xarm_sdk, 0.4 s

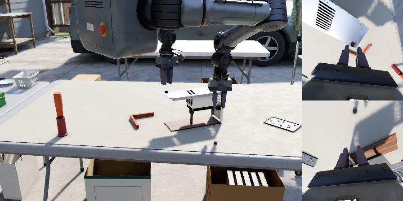R 414 -151 138, 0 0 -100, -79 61 0, 27. L 287 63 224, 0 0 -100, -100 0 0, 24. Base. Camera -580 -965 642, 56 75 -36, 79 -61 -2
right.set_servo_cartesian([413.9, -151.0, 138.2, -179.9, -0.1, -127.4])
right.set_gripper_position(240)
left.set_servo_cartesian([287.1, 63.0, 224.0, 179.9, 0.3, -90.0])
left.set_gripper_position(217)
base.move(0.0, 0.0, 0.0)

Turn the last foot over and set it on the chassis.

right.set_servo_cartesian([355.9, -195.0, 89.9, -179.8, -0.1, -132.6])
right.set_gripper_position(241)
left.set_servo_cartesian([287.0, 63.2, 224.6, 179.9, 0.3, -90.0])
base.move(-0.1, 0.1, 0.0)
